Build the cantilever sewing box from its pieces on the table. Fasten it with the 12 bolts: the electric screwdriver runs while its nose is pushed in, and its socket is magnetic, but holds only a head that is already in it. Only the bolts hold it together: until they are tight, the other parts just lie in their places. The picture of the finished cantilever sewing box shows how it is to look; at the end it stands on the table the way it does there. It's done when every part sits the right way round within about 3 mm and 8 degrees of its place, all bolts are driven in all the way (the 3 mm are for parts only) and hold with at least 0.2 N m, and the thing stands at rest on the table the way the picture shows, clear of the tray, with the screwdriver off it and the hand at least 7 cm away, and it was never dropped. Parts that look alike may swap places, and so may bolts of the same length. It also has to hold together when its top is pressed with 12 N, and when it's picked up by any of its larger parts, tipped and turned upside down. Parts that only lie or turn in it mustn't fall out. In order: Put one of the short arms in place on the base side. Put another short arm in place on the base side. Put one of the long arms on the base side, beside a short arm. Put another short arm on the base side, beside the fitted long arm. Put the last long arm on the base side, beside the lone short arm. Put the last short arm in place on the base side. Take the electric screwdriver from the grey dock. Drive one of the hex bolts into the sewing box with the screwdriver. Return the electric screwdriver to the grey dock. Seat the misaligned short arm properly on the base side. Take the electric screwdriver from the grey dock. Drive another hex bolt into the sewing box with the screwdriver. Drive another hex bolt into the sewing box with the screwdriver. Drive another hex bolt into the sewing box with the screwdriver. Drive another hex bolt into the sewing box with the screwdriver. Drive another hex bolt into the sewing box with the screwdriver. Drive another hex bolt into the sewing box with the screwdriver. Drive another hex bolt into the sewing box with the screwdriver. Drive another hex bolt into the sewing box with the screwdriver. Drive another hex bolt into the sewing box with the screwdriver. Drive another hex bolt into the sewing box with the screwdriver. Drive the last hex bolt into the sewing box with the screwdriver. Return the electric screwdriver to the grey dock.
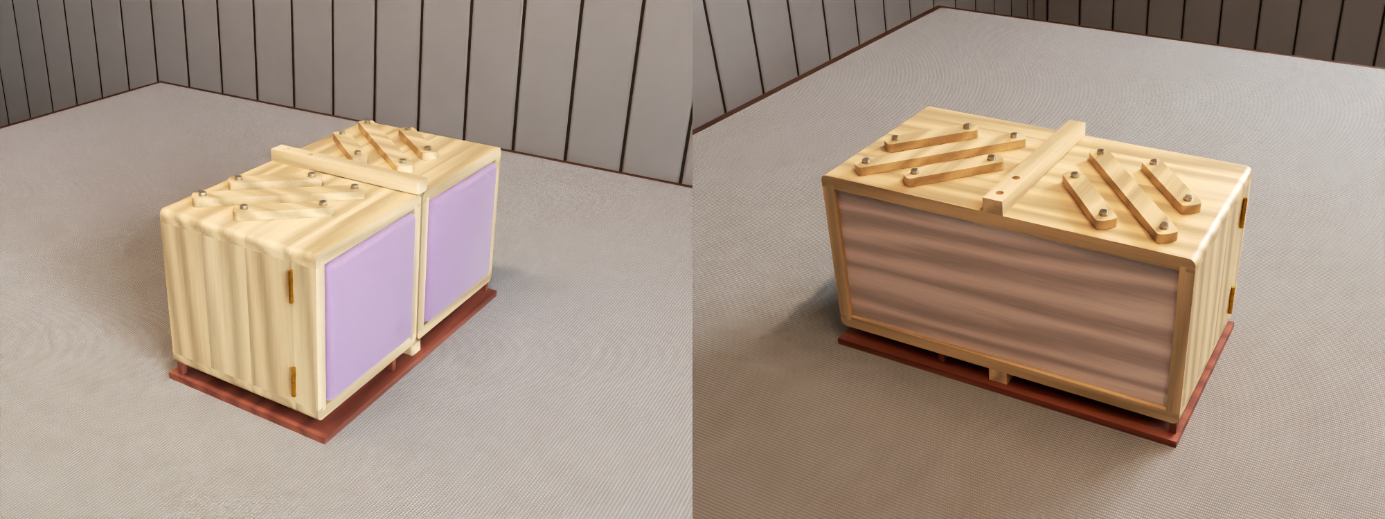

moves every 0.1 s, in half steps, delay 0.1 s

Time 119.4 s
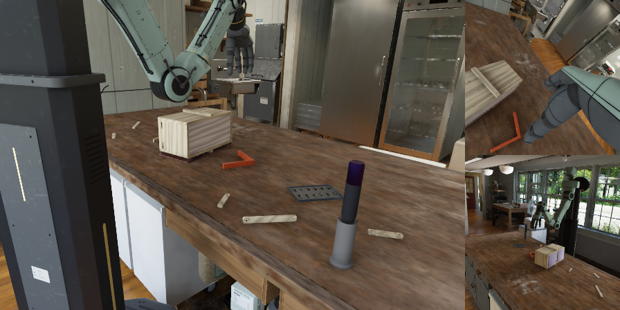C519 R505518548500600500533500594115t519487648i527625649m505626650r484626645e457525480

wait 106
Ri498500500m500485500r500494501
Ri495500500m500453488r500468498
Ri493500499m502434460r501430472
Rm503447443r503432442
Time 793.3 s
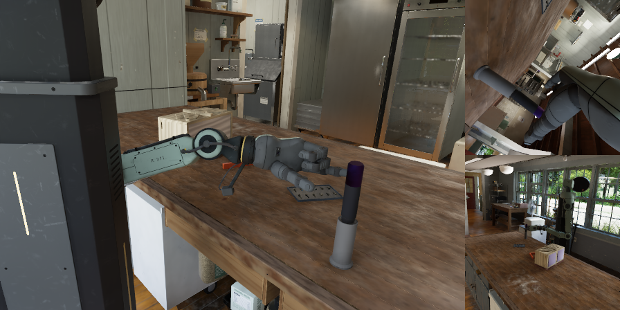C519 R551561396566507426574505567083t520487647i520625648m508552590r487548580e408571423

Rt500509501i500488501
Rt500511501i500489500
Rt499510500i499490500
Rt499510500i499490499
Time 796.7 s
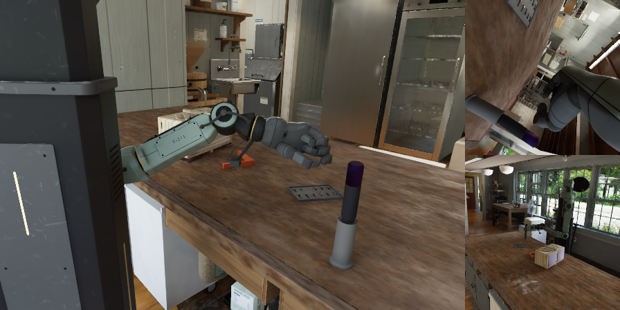C519 R556560417559525423578505562002t523541625i525572625m508552583r487548574e420571423

R525492596523508517500t500502501i500498502m500500496r500501497
R524492598523508517500t498490505i498508505m500500507r500500507
R520492597523506517500t498491504i498508504m500500508r500499507
R510490593523506517500m500501508r500499507
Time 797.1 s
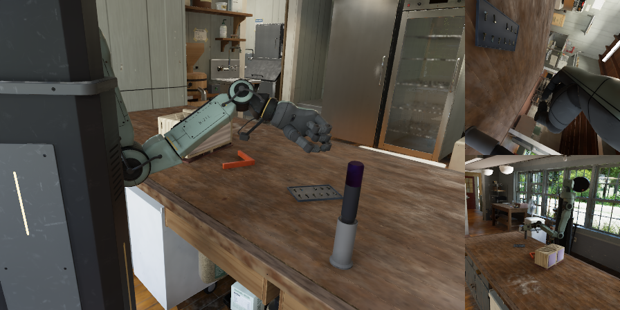C519 R561559439550544425582506558003t523540627i524573629m508552584r487549575e438569431

R499488592521508515500m500500503
R487490593521508515500m500500502r500500501
R478494595522508514500
R477496597522508514500
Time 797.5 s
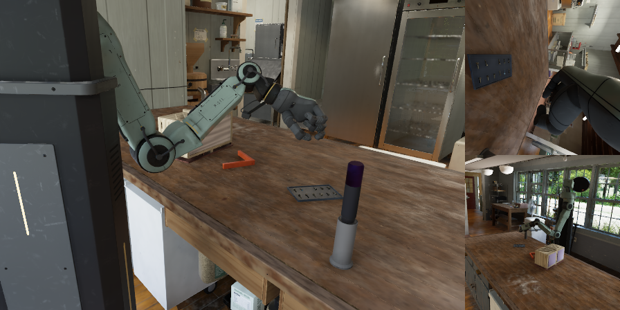C519 R560558460540560431584506553009t522536629i523577630m508552590r487548580e451564441

R479496598522508514500
R480496593524508515500
R477496589524508515500
R474496587523508512500
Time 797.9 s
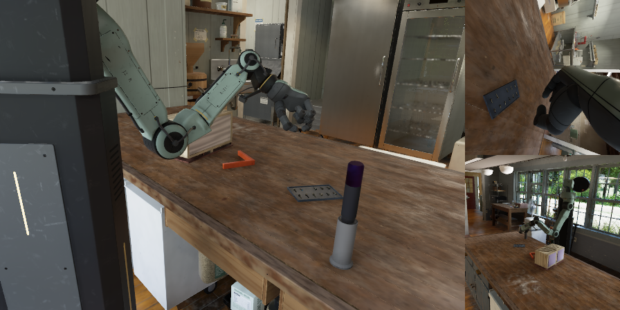C519 R554558481528575440587506549009t522536629i523577630m508552590r487548580e457559452

R466494585523508512500
R454494582523508512500
R445496577523508512500
R441494572523508512500
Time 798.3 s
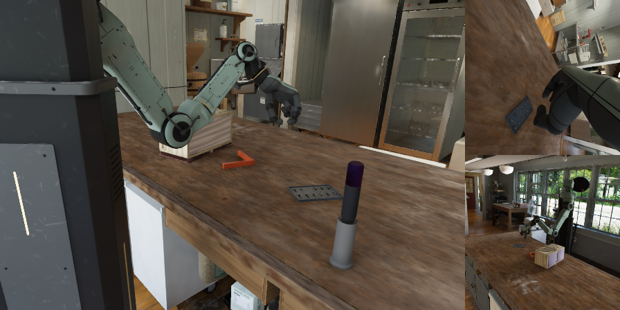C519 R545558501518586452590506544009t522536629i523577630m508552590r487548580e460554461

R438492570523508512500
R435492570523508512500
R433492569523508512500
R433496569524508510500
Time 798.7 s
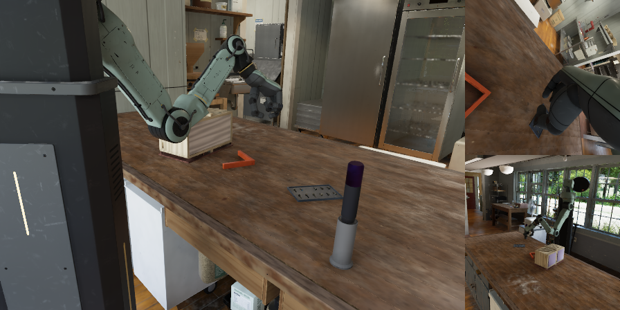C519 R530556517507594468592506539009t522536629i523577630m508552590r487548580e457552467

R433498566524510510500
R427496556524510510500
R421496547524508510500
R415498539524508510500
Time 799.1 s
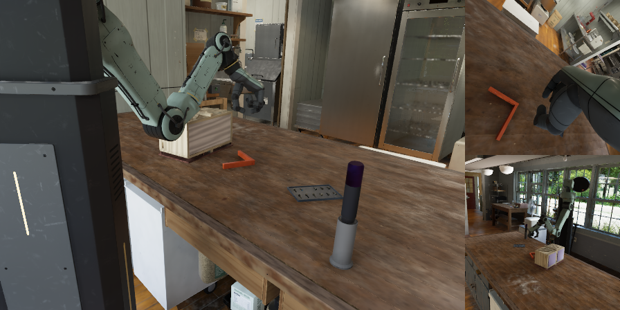C519 R514556532499599485594506534009t522536629i523577630m508552590r487548580e452552471

R409498533524508510500
R405500528524508510500
R405500528524508510500
R406500526525510509500
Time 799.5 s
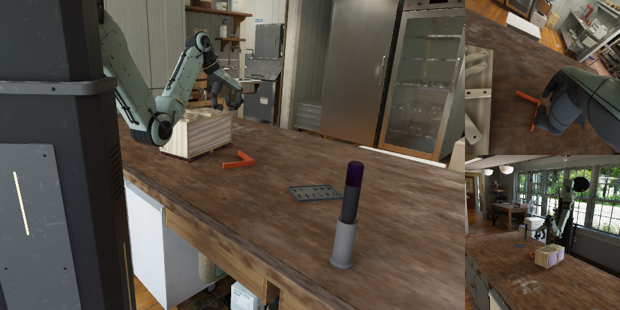C519 R493556540492600505596507529009t522536629i523577630m508552590r487548580e444556470

R409500526525510509500
R411500525522508509500
R424502523519506507500
R447502517516504505500
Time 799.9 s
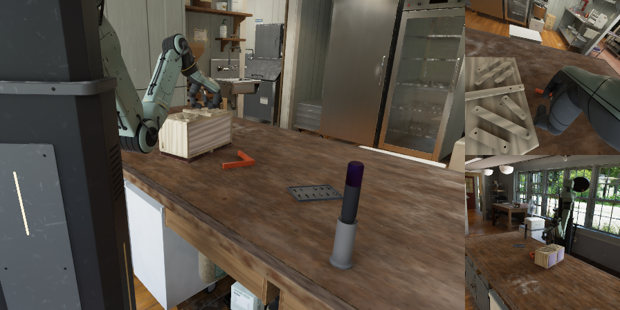C519 R473555547487596523597507523009t522536629i523577630m508552590r487548580e434560466

R470500507510502504500
R489498503
hold
R500500500
